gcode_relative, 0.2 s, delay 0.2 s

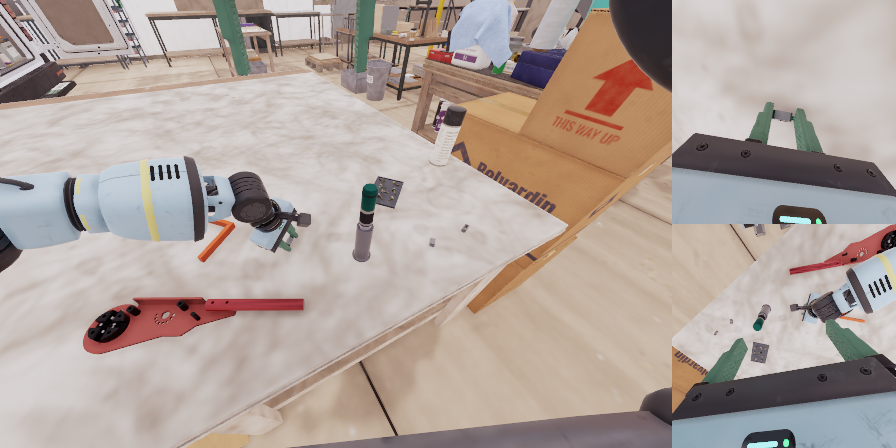R 498 7 433, 0 0 -100, 0 100 0, 110. L 599 86 26, 27 -20 -94, -82 46 -33, 30. Base. Head -4 46. Camera 216 -6 482, 69 -5 -72, -8 -100 0

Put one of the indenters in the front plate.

T2 G91 G1 X-0.6 Y-1.5 Z-0.7 A10.3 B0.7 C-10.1 S26.8
